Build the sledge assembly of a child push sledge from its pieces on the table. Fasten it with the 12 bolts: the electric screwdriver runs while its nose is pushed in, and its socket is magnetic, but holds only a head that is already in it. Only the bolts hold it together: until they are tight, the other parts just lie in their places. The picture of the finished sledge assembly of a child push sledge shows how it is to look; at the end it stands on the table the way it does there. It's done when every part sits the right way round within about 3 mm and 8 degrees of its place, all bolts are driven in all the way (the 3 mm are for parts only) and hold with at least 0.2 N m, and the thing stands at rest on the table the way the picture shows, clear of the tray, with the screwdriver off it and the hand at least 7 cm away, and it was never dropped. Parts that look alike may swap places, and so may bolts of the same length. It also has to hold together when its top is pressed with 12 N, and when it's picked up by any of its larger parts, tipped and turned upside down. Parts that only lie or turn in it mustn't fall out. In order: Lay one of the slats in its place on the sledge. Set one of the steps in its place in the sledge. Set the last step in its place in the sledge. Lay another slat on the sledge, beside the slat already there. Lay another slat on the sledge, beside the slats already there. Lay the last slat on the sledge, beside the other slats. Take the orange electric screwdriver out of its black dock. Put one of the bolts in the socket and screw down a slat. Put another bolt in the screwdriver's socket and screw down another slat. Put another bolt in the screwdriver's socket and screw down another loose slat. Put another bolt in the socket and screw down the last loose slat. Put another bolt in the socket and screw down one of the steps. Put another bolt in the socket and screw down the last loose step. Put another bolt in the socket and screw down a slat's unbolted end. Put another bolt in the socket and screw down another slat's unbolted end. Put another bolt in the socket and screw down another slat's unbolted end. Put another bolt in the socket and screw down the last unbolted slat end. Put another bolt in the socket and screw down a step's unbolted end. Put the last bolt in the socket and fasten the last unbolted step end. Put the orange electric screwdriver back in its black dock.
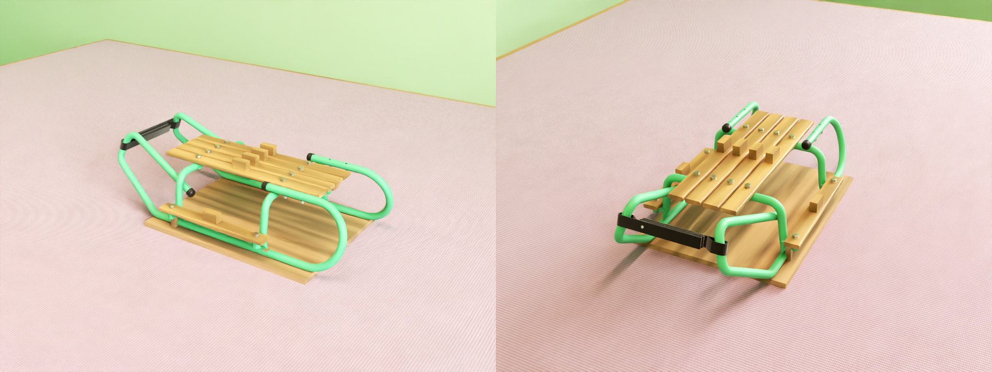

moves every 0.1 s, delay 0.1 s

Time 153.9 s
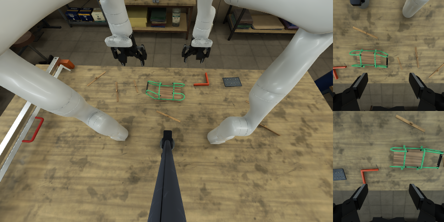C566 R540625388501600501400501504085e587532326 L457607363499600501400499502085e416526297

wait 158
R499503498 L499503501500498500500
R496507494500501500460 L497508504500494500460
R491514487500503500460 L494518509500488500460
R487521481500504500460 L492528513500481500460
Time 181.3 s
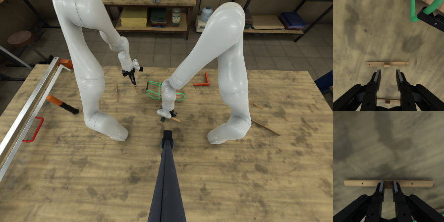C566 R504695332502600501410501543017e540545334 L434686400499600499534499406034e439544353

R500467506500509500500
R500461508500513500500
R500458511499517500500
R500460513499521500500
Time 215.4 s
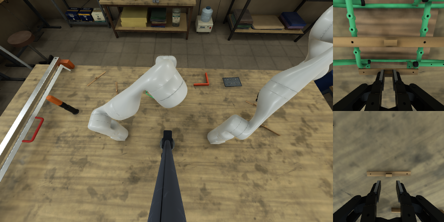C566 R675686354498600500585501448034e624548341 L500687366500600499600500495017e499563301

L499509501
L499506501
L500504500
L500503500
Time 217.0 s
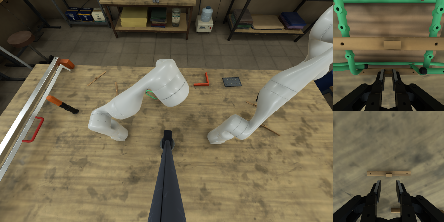C566 R675686354498600500585501448034e624548341 L500691366500600499600500495020e500565302

hold
hold
hold
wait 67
R501503500
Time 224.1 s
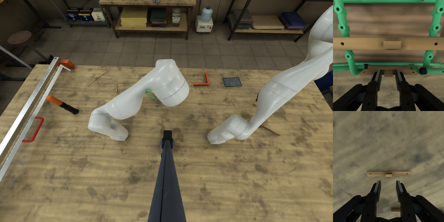C566 R675686354498600500585501448034e624548341 L500691366500600499600500495031e500565302

R501508500
R500514500
R499517500
R500519501
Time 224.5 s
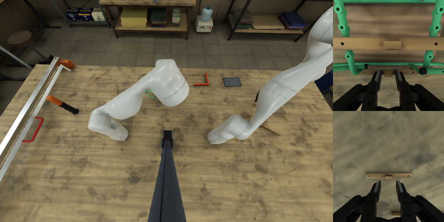C566 R675691354498600499585501447034e627551342 L500691366500600499600500495031e500565302

R500519502
R500515502
R501510500500500500481
hold
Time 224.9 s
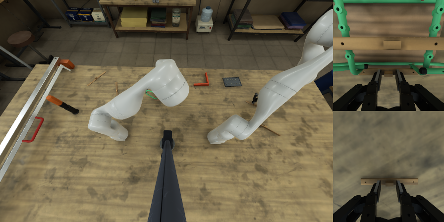C566 R675698355498600499585501448033e631554345 L500691366500600499600500495031e500565302

R500502500
hold
R500500500500500500496
hold
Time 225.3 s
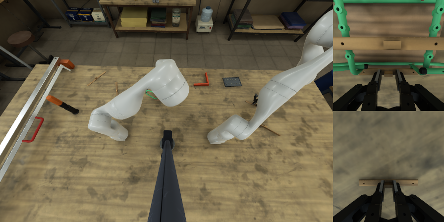C566 R675698355498600499585501448017e631554345 L500691366500600499600500495031e500565302

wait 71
R500499500 L500499500
R500497500 L500496500
R500493500500499500500 L500491500
R497487500500498500500 L500484500e495494492
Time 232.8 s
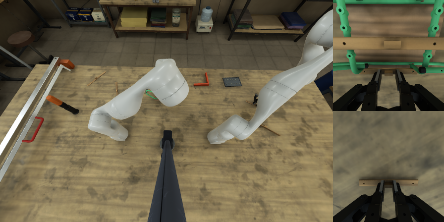C566 R675697355498600499585501448017e630554344 L500689366500600499600500495031e499563301

R493480502500496500500 L500478500
R485473505500492500500 L498473502500502500500
R478468507500487500500 L492471503500504500503
R473465509499483500500 L483471503500506500500
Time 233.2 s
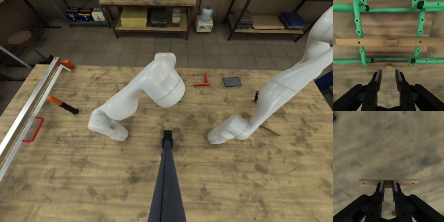C566 R670686356498600500591501458017e622546340 L499679366501600499600499492031e494558299

R469464510499481500500 L473474503500509501500e478479501
R465465512499479500500 L463480506500513501500
R461469511500477500500 L456486509500515500500
R456477512500475500500 L450492511499517500500e459471527
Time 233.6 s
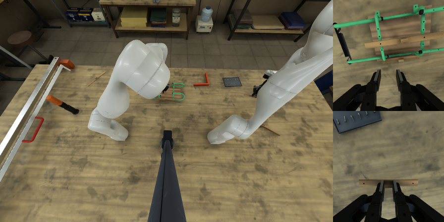C566 R653670361499600499600501492017e608537331 L482669369501600499596499472034e482547302

R453486513500473500500 L449496512499518501500e449469532
R450494513499471501500 L448498514500518501500e445472533
R450498514499470500500 L449499513501518500500e446478528
R450499515500471500500 L449499510500517500500e449482524
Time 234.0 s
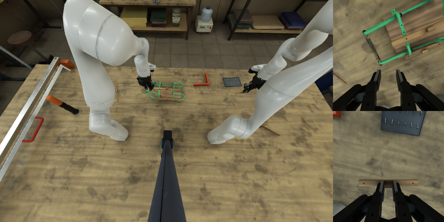C566 R633668367500600498594501534017e599533325 L460669374500600499585499448034e460536316

R451499515500472501500 L451498509500517500500e452486519
R453499515500473501500 L453498510500517500500e458490516
R454501514500473500500 L455498511500516500500e463494515
R456501513500473500500 L455499511500516501500e465496513
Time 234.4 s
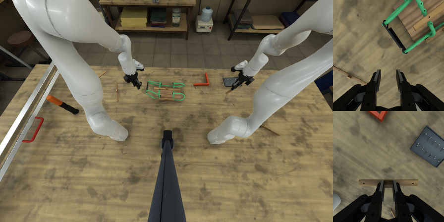C566 R616668372501600498576501565017e593531323 L442668377500600498572499430034e442532323

R456500512500474501500 L454499511500515501500e466497512
R455500511500474501500 L453499510500515500500e467498511
R453501511500473501500 L454499510500516500500e468499511
R453501512500473500500 L455503509500516500500e469501512
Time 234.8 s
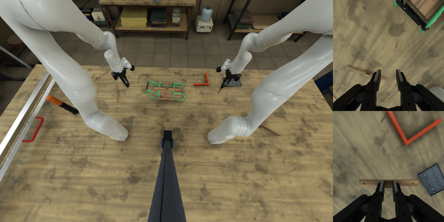C566 R595668378501600498541501591017e589531324 L420668382499600499550499414034e428531329

R454500513500472500500 L456509509500515500500e468504516
R454498513500471501500 L457516508500514500500e468506520
R451499513500471501500 L462523509500512500500
R449500514501470501500 L467530507500511500500
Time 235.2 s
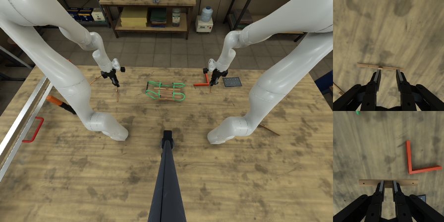C566 R575668384501600499499501600017e585533328 L403676386499600498532499405034e416534337

R448502514500470500500 L474531506500509500500
R449501515500470500500 L481526504501506500500
R449501514500470500500e483509520 L488518502501503500500
R450501513500470501500 L494510500
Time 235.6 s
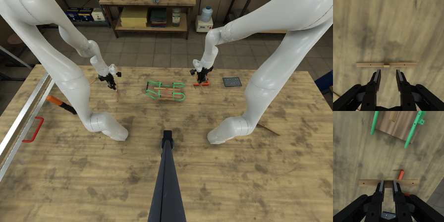C566 R554668390502600499456501590017e580536336 L396686387500600499524499403034e408539348

R449501514500470501500 L498504500500501501500
R448501514500470500500
R448502513501470500500
R448503512501470500500
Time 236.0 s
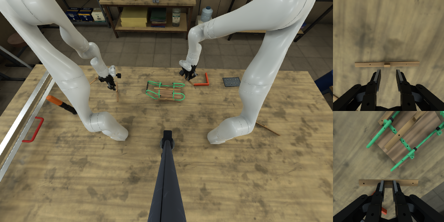C566 R535669396502600500425501566017e572542346 L396686387499600499523499403034e408539349

R448505513500470500500
R448506514500471500500
R453510515500473500500
R460513515501475500500
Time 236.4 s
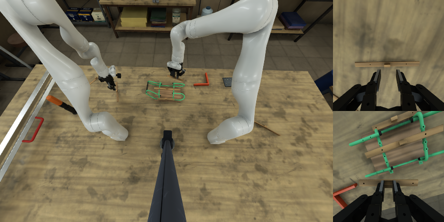C566 R512672404502600501403501525017e563551357 L396686387499600499523499403034e409539348

R470519510500480500500
R478522504500486501500
R487522502501493501500
R494518500501497501500
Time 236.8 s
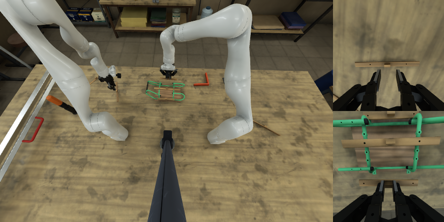C566 R504680406501600501400501507017e557560364 L396686387499600499523499403034e409539348

R498513500
R500508500500500500500
R500503500
hold
